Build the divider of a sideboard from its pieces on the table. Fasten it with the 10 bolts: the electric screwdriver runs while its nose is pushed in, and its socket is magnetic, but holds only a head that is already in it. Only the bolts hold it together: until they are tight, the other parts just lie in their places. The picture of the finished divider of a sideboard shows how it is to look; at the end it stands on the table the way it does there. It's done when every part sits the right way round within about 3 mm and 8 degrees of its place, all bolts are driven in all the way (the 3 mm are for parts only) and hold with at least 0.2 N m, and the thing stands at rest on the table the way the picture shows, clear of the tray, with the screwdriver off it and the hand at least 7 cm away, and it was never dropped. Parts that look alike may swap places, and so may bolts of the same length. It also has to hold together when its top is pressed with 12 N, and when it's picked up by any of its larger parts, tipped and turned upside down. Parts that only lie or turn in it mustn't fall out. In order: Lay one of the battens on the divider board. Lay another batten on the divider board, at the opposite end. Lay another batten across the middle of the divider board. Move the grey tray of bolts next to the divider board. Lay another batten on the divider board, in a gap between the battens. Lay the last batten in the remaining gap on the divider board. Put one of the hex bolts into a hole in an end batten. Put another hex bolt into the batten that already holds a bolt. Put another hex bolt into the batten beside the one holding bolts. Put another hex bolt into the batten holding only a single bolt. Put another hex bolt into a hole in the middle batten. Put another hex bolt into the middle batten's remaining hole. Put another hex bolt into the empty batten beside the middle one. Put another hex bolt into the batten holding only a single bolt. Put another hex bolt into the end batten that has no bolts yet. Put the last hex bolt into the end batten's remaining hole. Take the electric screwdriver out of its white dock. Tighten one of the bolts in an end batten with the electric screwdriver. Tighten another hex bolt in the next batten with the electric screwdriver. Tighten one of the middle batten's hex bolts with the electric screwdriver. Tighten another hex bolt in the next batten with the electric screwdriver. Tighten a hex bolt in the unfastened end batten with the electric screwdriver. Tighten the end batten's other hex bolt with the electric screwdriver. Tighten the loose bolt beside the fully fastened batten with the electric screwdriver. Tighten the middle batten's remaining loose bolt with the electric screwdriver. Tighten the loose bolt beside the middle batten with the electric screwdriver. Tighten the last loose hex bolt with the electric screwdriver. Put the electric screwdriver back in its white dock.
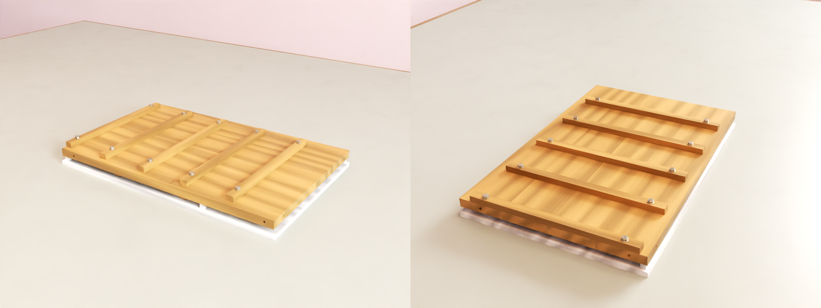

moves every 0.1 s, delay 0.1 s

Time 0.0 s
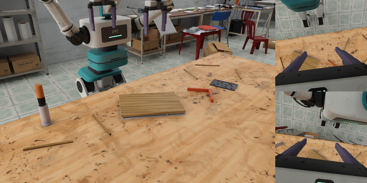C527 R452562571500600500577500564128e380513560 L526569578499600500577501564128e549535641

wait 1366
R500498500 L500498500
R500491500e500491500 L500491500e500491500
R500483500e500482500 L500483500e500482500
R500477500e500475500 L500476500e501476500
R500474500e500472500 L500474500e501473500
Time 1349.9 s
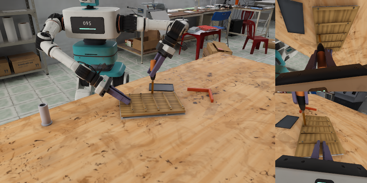C527 R490638491582557493491499400012e378572536 L516609515451587489524501403030e567562595

L482491496500502500500
L473494495500503500500
L472498496
L477501497500502500500
L485503498
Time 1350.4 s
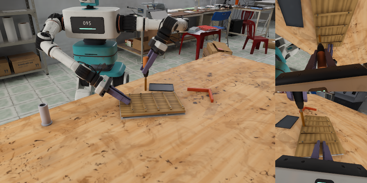C527 R490638491582557493491499400012e378572537 L505605513452587491521501402030e567560588

L492503498
L497502498500500501500
hold
L501501499
hold
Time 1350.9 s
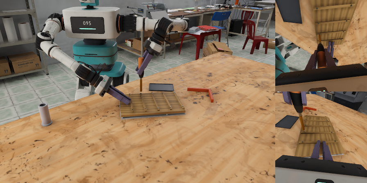C527 R490638491582557493491499400012e378572537 L501606513451587491519501402030e566559586

hold
hold
hold
hold
hold
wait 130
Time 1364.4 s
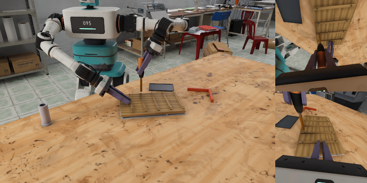C527 R490638491582557493491499400012e378572537 L501606513451587491519501402030e566559586

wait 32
L501501499
L501503499
L500504499
L500505499
L500506499
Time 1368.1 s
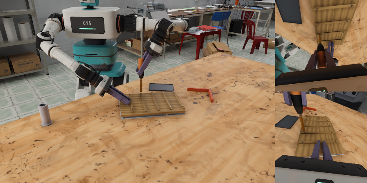C527 R490638491582557493491499400012e378572537 L501607513451587491519501402030e566560586

L500505499
L500504499
hold
L500502499
hold
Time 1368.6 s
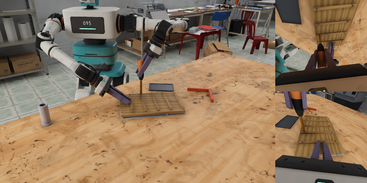C527 R490638491582557493491499400012e378572537 L501609513451587491519501402030e566560586

hold
hold
hold
hold
hold
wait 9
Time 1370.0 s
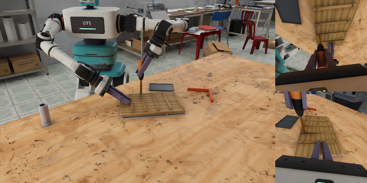C527 R490638491582557493491499400012e378572537 L501609513452587491519501402030e566560586

hold
L500502499
hold
L501504499
L501505499
L501507498
L501508498
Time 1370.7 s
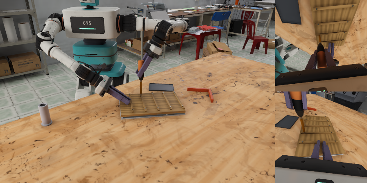C527 R490638491582557493491499400012e378572537 L501609513451587491519501402030e566560586

L501508498
L501509498
L501509498
L501510498
hold
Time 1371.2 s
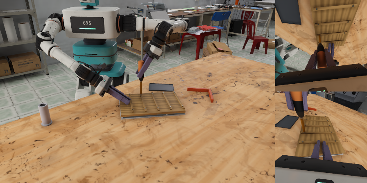C527 R490638492582557492491499400012e378572537 L501610513451587492519501402030e566560586

hold
L501510499
hold
hold
hold
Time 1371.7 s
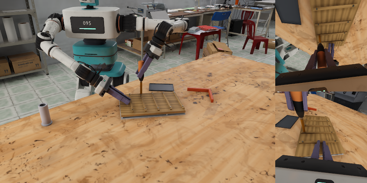C527 R490638492582557493491499400012e378572537 L501610513451587491519501402030e566560586

hold
L500510499
hold
hold
L501510499
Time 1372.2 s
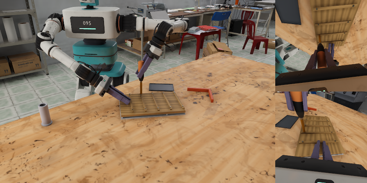C527 R490638492582557493491499400012e378572537 L501611513452587491519501402030e566560586

hold
hold
hold
hold
L500510499
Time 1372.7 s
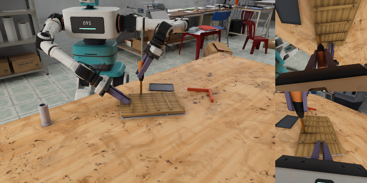C527 R490638492582557493491499400012e378572537 L501611513451587491519501402030e566560586

hold
hold
hold
hold
L501510499
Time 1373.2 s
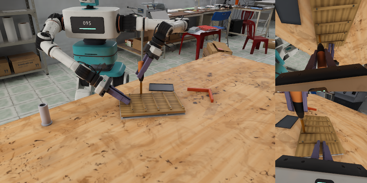C527 R490638492582557493491499400012e378572537 L501611513452587491519501402030e566560586

hold
hold
hold
hold
hold
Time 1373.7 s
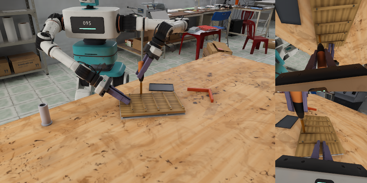C527 R490638492581557493491499400012e378572537 L501611513451587491519501402030e566560587

hold
hold
hold
L501509498
hold
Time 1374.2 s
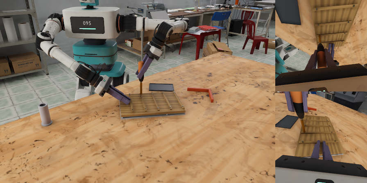C527 R490638492581557493491499400012e378572537 L501611513451587491519501402030e566560587

L500509499
L500509499
hold
L501509499
L500510499
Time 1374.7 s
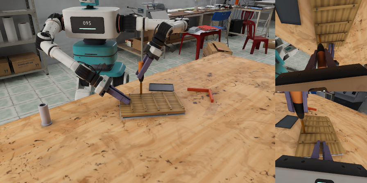C527 R490638492581557493491499400012e378572537 L501612513452587491519501402030e566560586

hold
hold
hold
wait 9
L501509499
L501509499500499501500
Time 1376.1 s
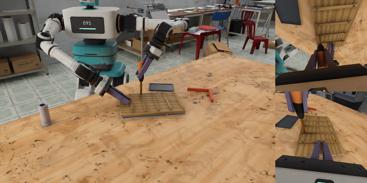C527 R490638492581557493491499400012e378572537 L501612513452587491519501402030e566560586

L501508499500498500500
L500507499500497500500
L501505499
L501503498501498501500
L501501498
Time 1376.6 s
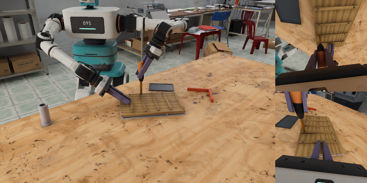C527 R490638492581557493491499400012e378572537 L501611513452587489522500403030e567560588

L500499499
L500496499
L499493499
L495489499500501500500
L490490497
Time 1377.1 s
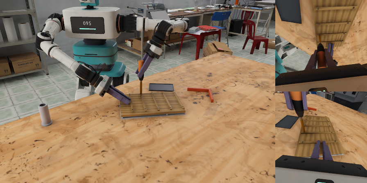C527 R490638491582557493491499400012e378572536 L500609513451587489524501403030e567560588

L481493496500502500500
L474496496
L474499496500502500500
L478502496500502500500
L486503497500502501500
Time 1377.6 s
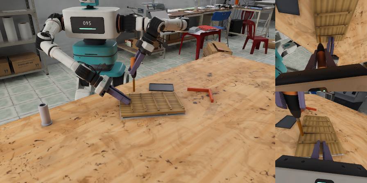C527 R490638491582557493491499400012e378572537 L490606511452587490521500402030e565558579

L494503498
L499502499
hold
hold
hold
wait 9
